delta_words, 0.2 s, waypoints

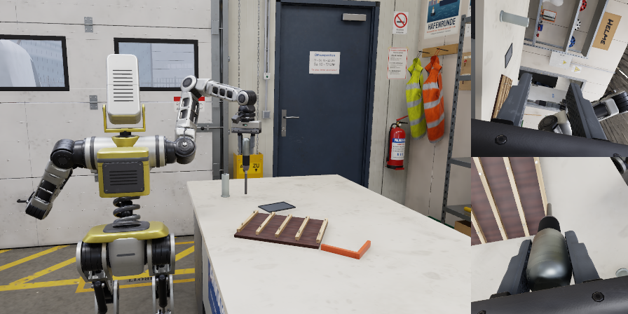R 44 240 1488, 0 100 0, -95 0 30, 35. L -565 330 1777, 98 0 20, 0 -100 0, 40. Base. Camera 1301, 0 17 98, 100 0 0

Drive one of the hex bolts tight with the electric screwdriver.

R left 11 down 54 near 63 cw 5 close 10 L right 0 tipaway 0 B501500500
